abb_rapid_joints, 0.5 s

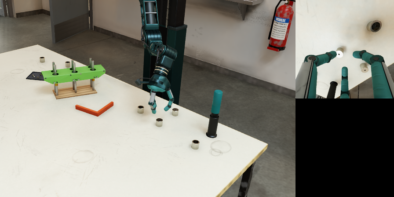R joints -55 25 77 -29 -71 -129, 404 387 838, 2 7 -100, -99 -13 -3, 50, tips 0 -34 153, 29 17 152, -29 17 152. Torso joints 707. Base. Camera 1461 1189 1572, -69 -56 -46, -65 76 5
MoveAbsJ [-55.4,25.0,76.7,-28.8,-71.1,-128.9], vmax, fine, tool0;
g_MoveTo 50.3;
Set_thumb [0.0,-33.6,153.0];
Set_index [28.9,16.7,152.2];
Set_middle [-28.9,16.7,152.2];
Set_torso [707.5];
Set_base [0.0,0.0,0.0];

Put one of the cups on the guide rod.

MoveAbsJ [-55.4,25.8,79.9,-28.3,-74.9,-131.0], vmax, fine, tool0;
g_MoveTo 50.4;
Set_thumb [0.0,-33.7,152.9];
Set_index [28.5,16.5,152.9];
Set_middle [-28.5,16.5,152.9];
Set_torso [679.0];
